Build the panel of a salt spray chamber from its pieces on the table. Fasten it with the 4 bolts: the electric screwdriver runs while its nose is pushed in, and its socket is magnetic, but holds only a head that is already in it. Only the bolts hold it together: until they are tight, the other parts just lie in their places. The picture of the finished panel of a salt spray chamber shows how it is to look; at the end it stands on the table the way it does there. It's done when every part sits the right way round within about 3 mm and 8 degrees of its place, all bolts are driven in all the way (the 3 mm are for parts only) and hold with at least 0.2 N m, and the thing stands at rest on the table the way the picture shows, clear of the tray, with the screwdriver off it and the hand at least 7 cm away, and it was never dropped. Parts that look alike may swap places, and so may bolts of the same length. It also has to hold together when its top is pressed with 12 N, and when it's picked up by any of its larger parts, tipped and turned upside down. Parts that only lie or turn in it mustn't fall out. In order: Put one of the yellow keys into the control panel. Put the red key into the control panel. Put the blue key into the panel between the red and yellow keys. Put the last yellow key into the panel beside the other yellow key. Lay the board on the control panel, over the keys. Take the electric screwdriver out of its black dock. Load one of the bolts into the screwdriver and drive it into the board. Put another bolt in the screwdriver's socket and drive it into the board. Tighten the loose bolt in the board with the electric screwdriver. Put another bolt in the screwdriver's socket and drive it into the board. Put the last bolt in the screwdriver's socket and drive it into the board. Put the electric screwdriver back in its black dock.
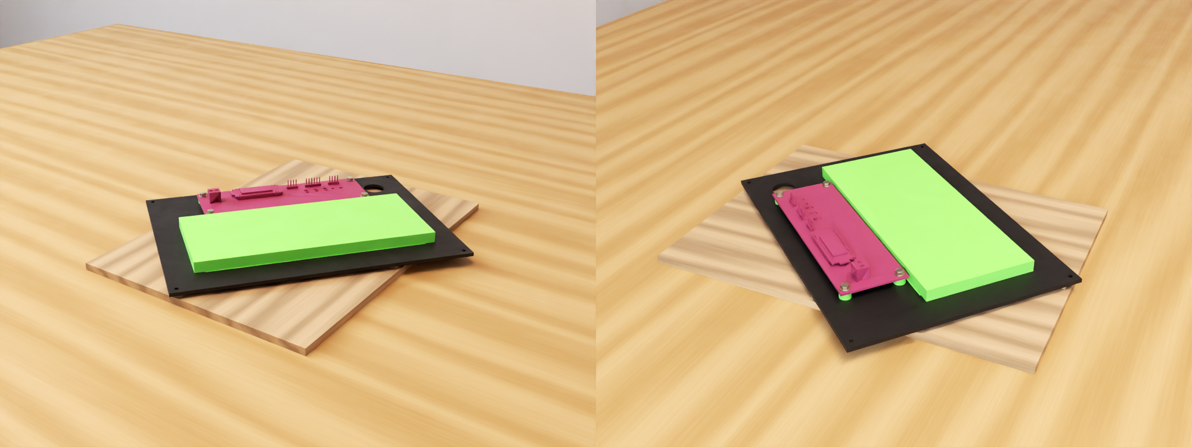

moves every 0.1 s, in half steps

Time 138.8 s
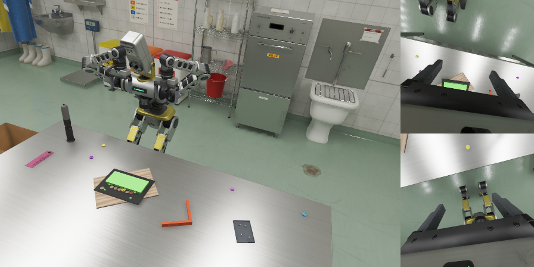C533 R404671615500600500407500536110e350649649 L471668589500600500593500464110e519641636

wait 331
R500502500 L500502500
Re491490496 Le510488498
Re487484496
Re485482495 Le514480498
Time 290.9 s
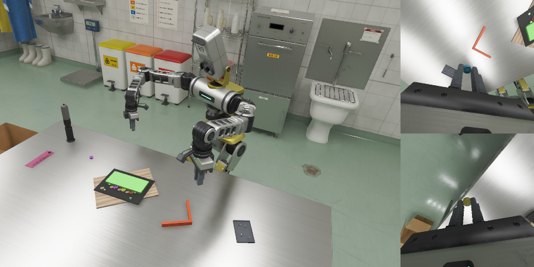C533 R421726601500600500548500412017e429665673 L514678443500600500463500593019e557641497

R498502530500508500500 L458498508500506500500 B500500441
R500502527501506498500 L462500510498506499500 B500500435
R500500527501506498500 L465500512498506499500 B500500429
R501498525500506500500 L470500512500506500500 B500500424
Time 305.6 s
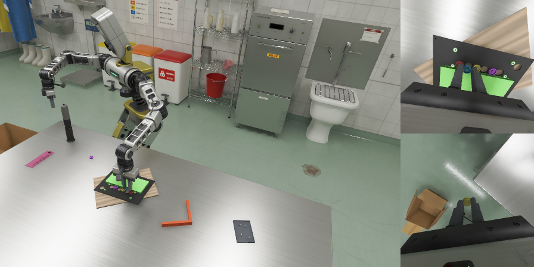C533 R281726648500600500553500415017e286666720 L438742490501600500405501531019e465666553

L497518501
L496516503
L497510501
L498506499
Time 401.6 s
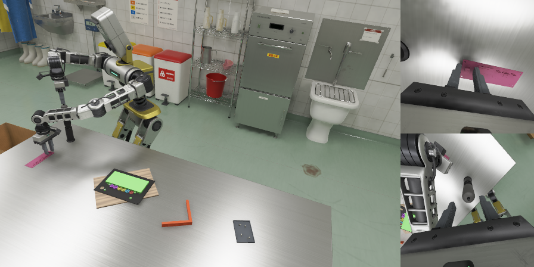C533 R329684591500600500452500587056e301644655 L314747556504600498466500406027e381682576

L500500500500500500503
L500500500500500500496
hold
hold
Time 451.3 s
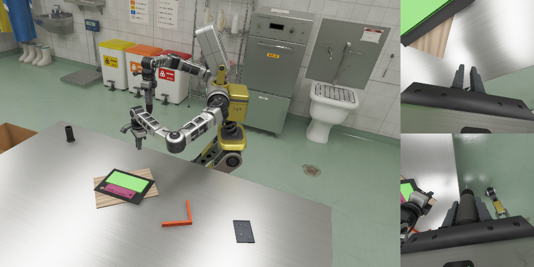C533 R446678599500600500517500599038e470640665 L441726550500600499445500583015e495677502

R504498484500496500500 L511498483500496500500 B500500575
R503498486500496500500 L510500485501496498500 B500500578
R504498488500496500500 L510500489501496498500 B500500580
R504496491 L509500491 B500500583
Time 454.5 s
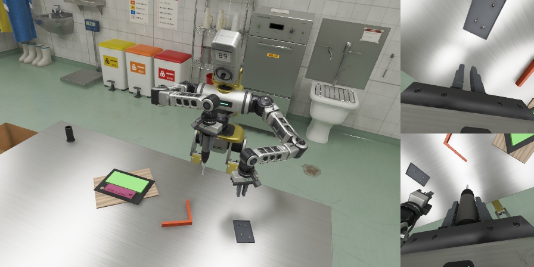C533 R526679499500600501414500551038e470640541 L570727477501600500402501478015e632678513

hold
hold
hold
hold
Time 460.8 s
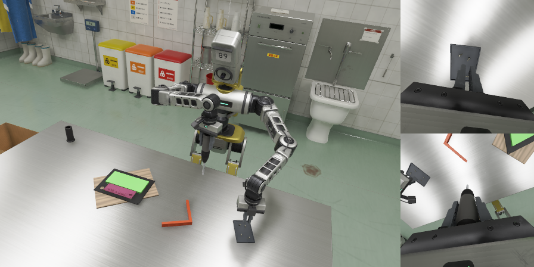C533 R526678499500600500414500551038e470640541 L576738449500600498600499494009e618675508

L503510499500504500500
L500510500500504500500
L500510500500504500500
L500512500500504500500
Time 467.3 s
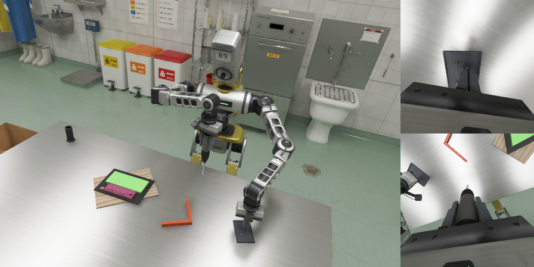C533 R526678500500600500414500551038e470640541 L576748450500600498599500484002e617680509

hold
hold
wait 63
R498498499 L502502501
R493500501 L502494501
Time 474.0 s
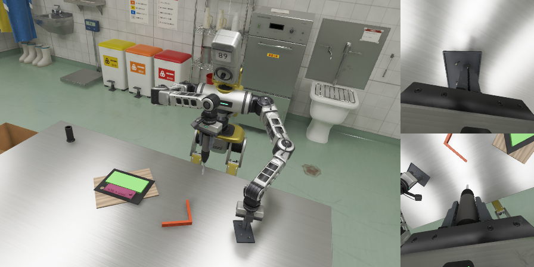C533 R526678499500600500414500551038e469640541 L576748450500600498599500485002e617680509

R482502504e483490512 L500480500502498501500
R470504510e471484517 L495460502506494505500
R465504512 L485446513512488513500
R473504509 L463440533521478521500
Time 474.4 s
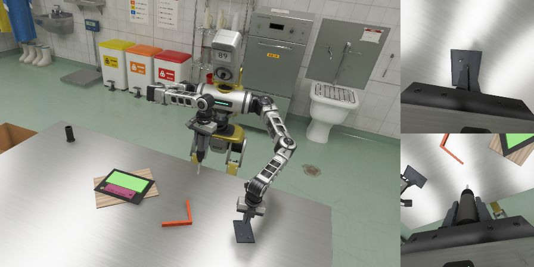C533 R520680501500600500414500551038e464639544 L574740452493600504599507491002e618677508

R484502505 L442444554530470529500
R494498504 L431458566538464532500
L427472573544462533500
L427480575551462532500
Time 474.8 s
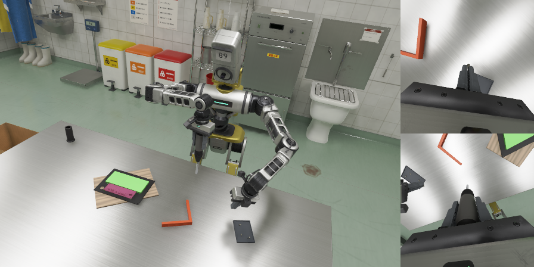C533 R518680502500600500414500551038e462639545 L559731466467591526593527523002e620678509

L427486575555464530500
L425488570555466528500
L424488567556468526500
L427488566560470523500
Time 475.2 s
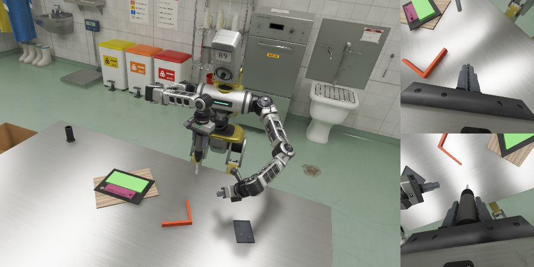C533 R518680502500600500414500551038e462639545 L543729481442566548578527556002e619686511

L427490566561476522500
L422492566560480519500
L426494563556484517500
L437498558547488513500
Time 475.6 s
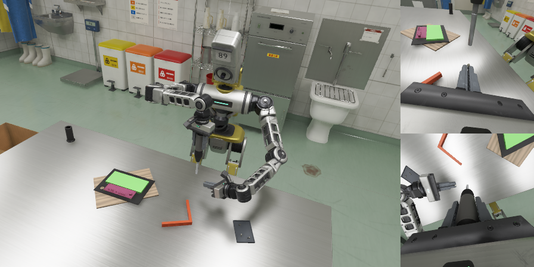C533 R518680502500600500414500551038e462639545 L528727495428534561566508574002e614697515

L452498547534492508500
L468498533520496505500
L482498518510498503500
L492498507504500502500
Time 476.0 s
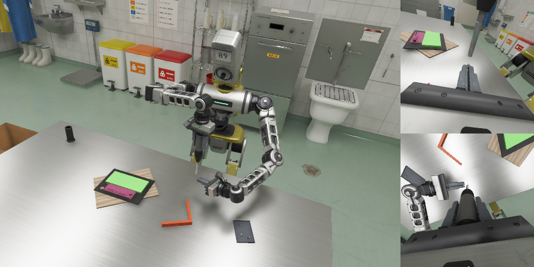C533 R518680502500600500414500551038e462639545 L522727501425523562564499577002e611702518

hold
hold
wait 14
L499500502
L495498506
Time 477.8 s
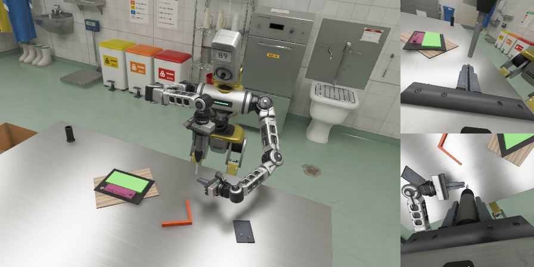C533 R518680502500600500414500551038e462639545 L521727501425523562564500577002e611702518

L489494508
L487490509
L489488508
L495490506
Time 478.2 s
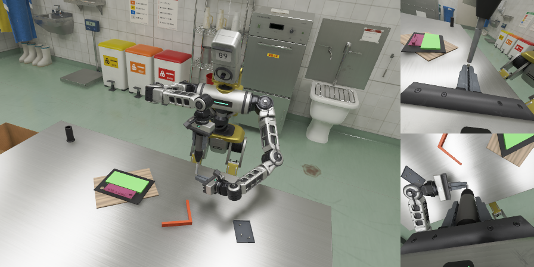C533 R518680502500600500414500551038e462639545 L519725502425523563564500577002e611702518

L499488502
L500488500
L498490499
L498490499
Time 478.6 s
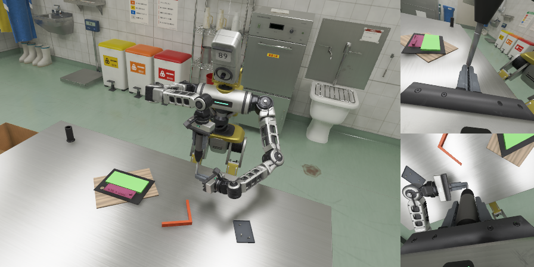C533 R518679502500600500414500551038e462639545 L519723503425524562564500577002e612702518

L498488499503500504500
L500490500507500508500
L497492501511500514500
L497492501515500519500
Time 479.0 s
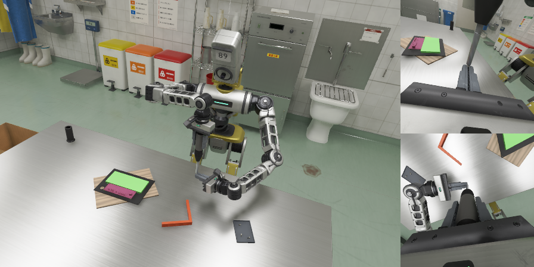C533 R518679502500600500414500551038e462639545 L519722503424518563564500577001e611703519

L497494501515500519500
L499494502513500518500
L499496502513500515500
L499496502
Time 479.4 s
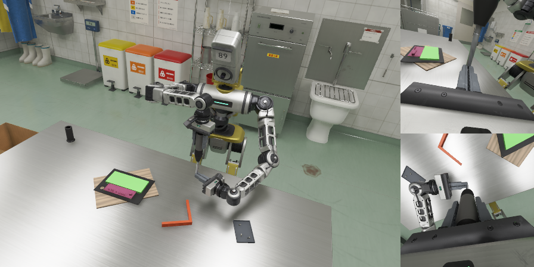C533 R518679502500600500414500551038e462639545 L518722503423502564564500577002e607706521

hold
hold
L500498500
L499502502
L499506502
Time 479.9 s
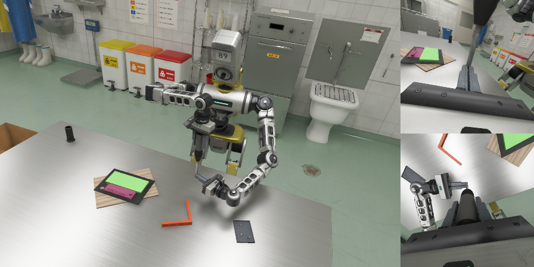C533 R518679502500600500414500551038e462639545 L518722503423501564564500577002e607707521

L499506502
L500506500
hold
L500502500
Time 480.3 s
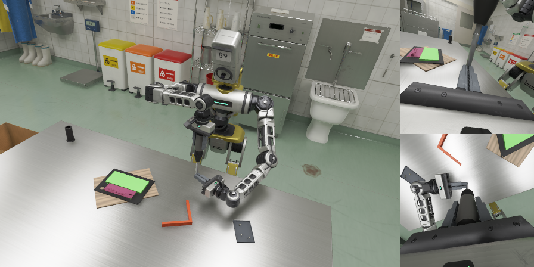C533 R518680502500600500414500551038e462639545 L518723503423500564564500577002e606707521

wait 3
L500502500500500500514
L500502500500500500508
hold
hold
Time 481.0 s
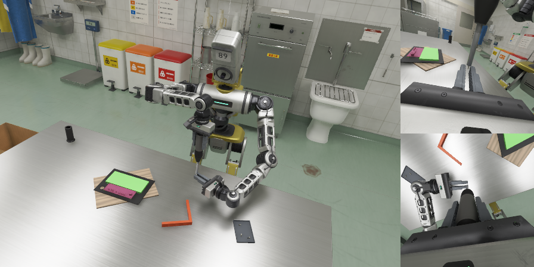C533 R519680502500600500414500551038e462639545 L518723503423500564564500577010e606707521

hold
hold
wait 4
R500494500 L500500500500500500503
R502490501
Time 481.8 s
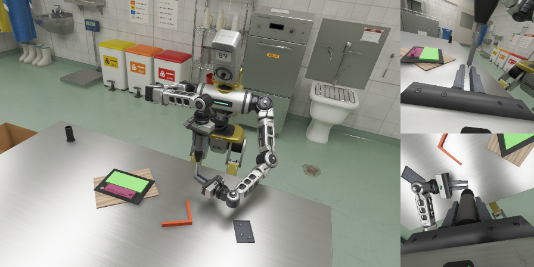C533 R518680502500600500414500551038e462639545 L518723503423500564564500577013e606707521

R501486503
R498482504
R496482504
R492486507
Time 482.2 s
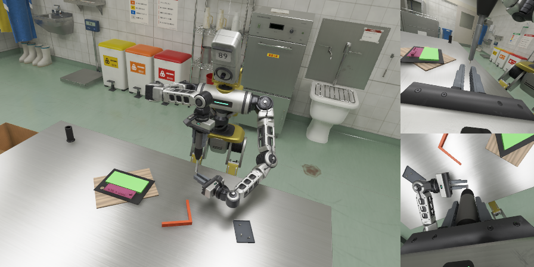C533 R518677502500600500414500551038e462638545 L518723503423500564564500577013e606707521

R492490507
R494494504
hold
hold
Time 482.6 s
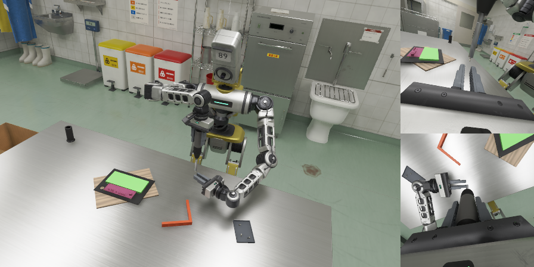C533 R517676503500600500414500551038e461638546 L518723503423500564564500577013e606707521

hold
hold
hold
hold
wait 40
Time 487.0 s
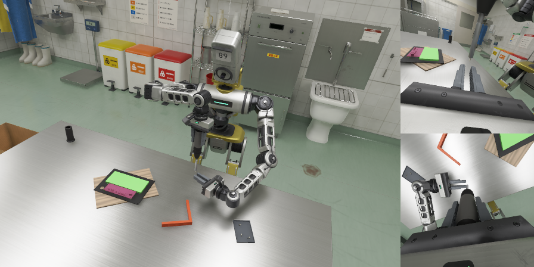C533 R517676503500600500414500551038e461638546 L518723503423500564564500577013e606707521

hold
hold
hold
hold
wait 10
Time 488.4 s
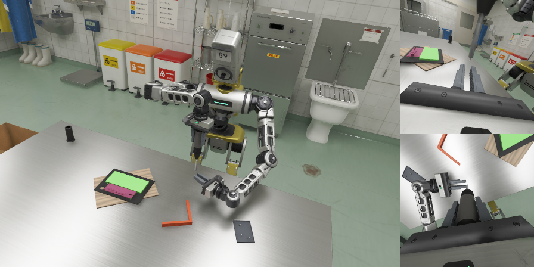C533 R517676503500600500414500551038e461638546 L518723503423500564564500577013e606707521

hold
hold
hold
hold
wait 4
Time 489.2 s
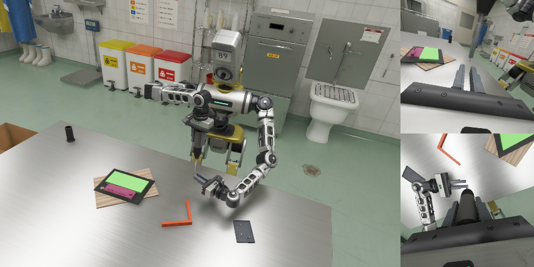C533 R517676503500600500414500551038e461638546 L518723503423500564564500577013e606707521

hold
hold
hold
hold
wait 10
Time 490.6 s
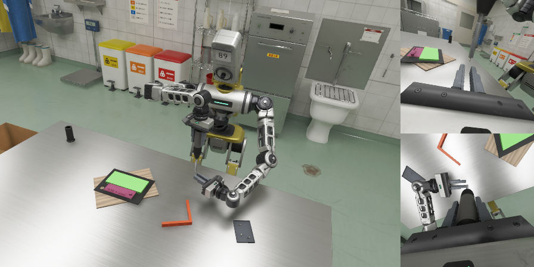C533 R517676503500600500414500551038e461638546 L518723503423500564564500577013e606707521

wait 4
R496492503 L504500497
R492486507 L511500492
R478482509500502500500e484480519 L521502486497500496500
R457480510500504500500e472472529 L533504479492500489500
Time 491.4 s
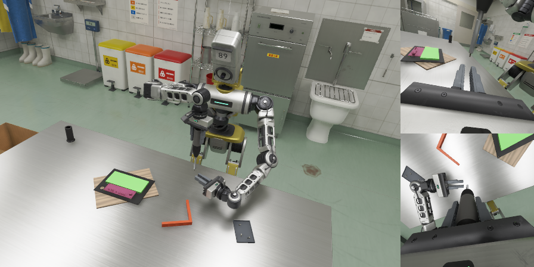C533 R515675504500600500414500551038e459636547 L520724501423501564564500577013e606706521

R434486507500506500500 L546506485482500478500
R411496503500510500500 L554506496472500466500
R397506500500512500500 L555508505465500458500
R390506496500514500500e446512545 L554506509463500457500
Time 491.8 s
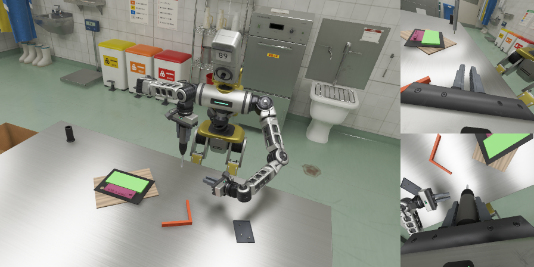C533 R497674505501600500418501557038e448636555 L531725500427530561564499577013e620700518

R392506493500516500500 L551504510465500458500e567446491
R396504493500516500500 L547506508465500458500
R398508494502516501500 L545504509465500458500
R397512495501518503500 L546504510465500458500
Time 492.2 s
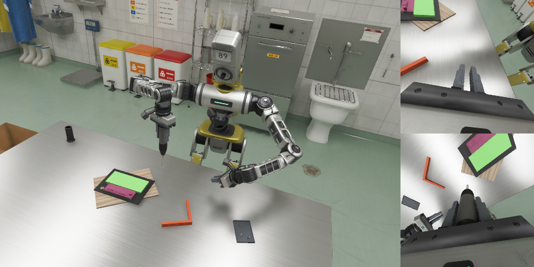C533 R474676504501600500425500566038e439639564 L541726501442566548564500577013e632689517

R397516495499518502500 L549502509464500455500
R397520495500516500500 L549502509464500455500
R397524491500516500500 L550500512465502458500
R400524486500518500500 L554500513466502456500
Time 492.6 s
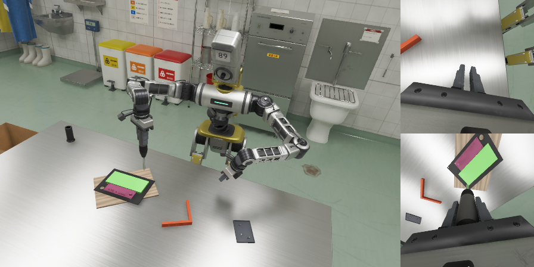C533 R452681502500600500434500575038e434643570 L552727503467591527564500577013e637680516

R402526486500518500500 L556500513466500456500
R397530491499516502500 L558498513467500459500
R398534494499514502500 L550496512473500469500
R403538494500514500500 L536496509482500478500
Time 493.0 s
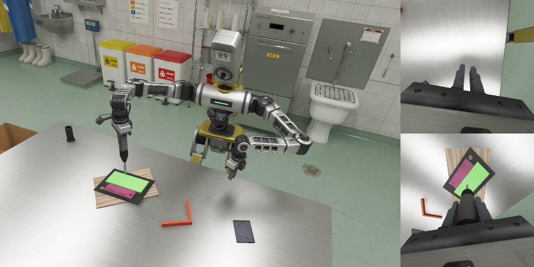C533 R430688500500600500444500583038e432647571 L563726506495600504564501577013e638674515

R414542493500512500500 L521498504491500487500
R426544496499510502500 L508500502
R446538500499508502500
R469526500
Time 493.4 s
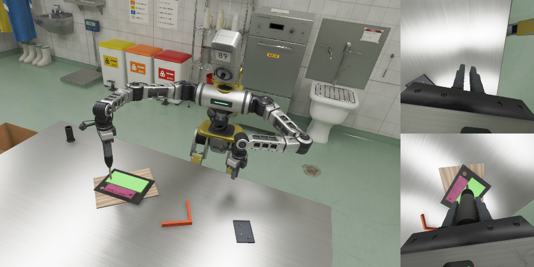C533 R414697500500600500450500587038e433651569 L566726507501600500564500577013e637673514

R487514498
hold
hold
hold
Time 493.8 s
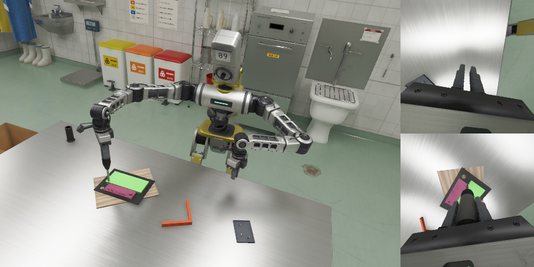C533 R412699500500600500451500587038e433652568 L566726507500600500564500577013e637673514

hold
hold
R500496500
hold
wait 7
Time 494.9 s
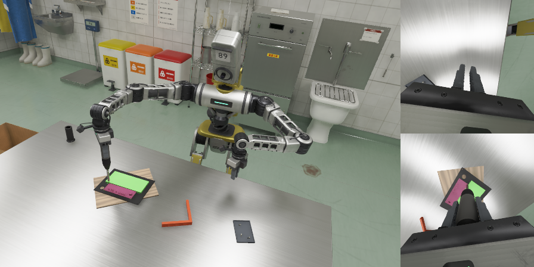C533 R412699500500600500451500587038e433652568 L566726507500600500564500577013e637673514

hold
hold
R502500501
R504504500
R504506500
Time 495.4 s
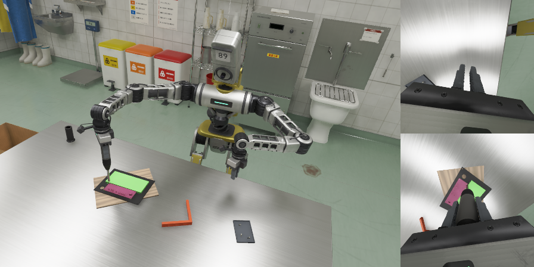C533 R413700500500600500451500587038e433653568 L566726507500600500564500577013e637673514

R503504499
R501502498
R500502500
R500502500
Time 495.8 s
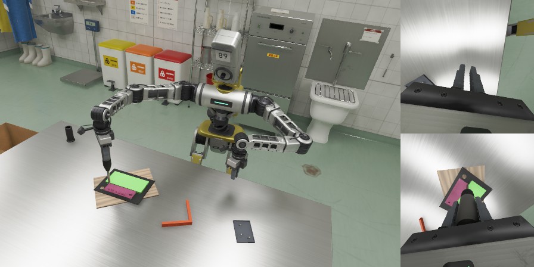C533 R413702499500600500451500587038e433653568 L566726507500600500564500577013e637673514

R502502501e499494502
R502500501
R500496500
hold
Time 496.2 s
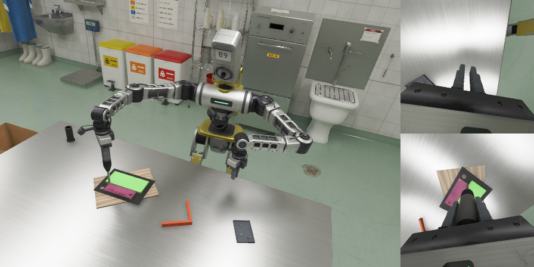C533 R413702499500600500451500587038e433652568 L566726507500600500564500577013e637672515

R500496500
hold
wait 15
R502494501
hold
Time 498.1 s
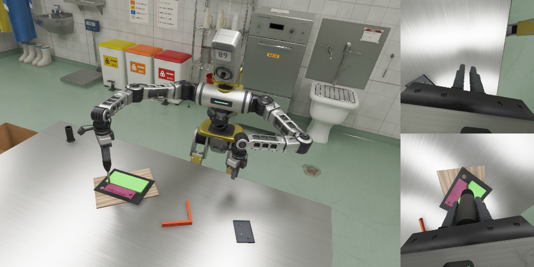C533 R413702499500600500451500587038e433652568 L566726507500600500564500577013e637672515

hold
R500498500
R500500500
R502502501
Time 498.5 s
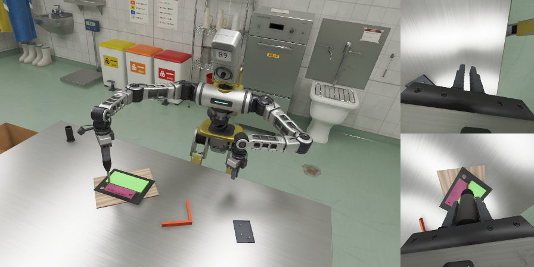C533 R413702499500600500451500587038e433652568 L566726507500600500564500577013e637672515

R502502501
R500496500
hold
hold
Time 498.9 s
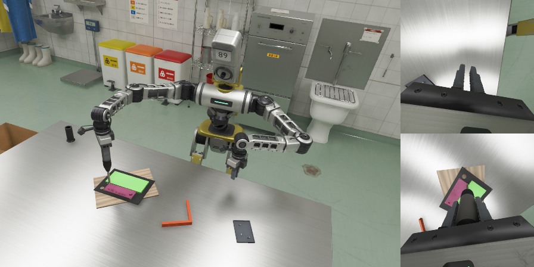C533 R413702499500600500451500587038e433652568 L566726507500600500564500577013e637672515

hold
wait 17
R501494498
hold
R501496498
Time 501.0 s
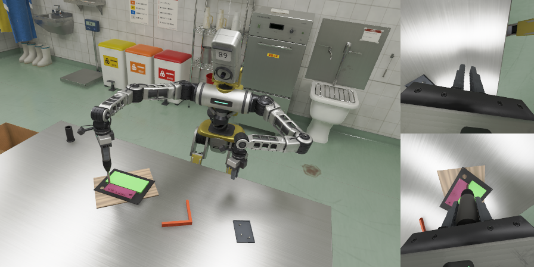C533 R413702499500600500451500587038e433652568 L566726507500600500564500577013e637672515

R500500500
R500502500
R500502500
R500502500
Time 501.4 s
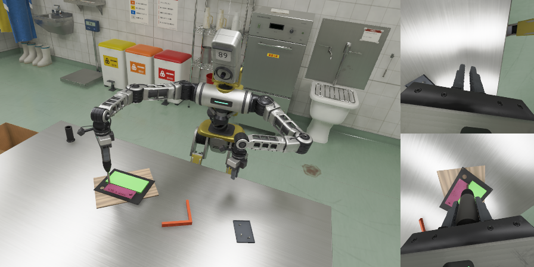C533 R413703499500600500451500587038e433653568 L566726507500600500564500577013e637672515

R502502501
R501502503
R502502501
R500504500
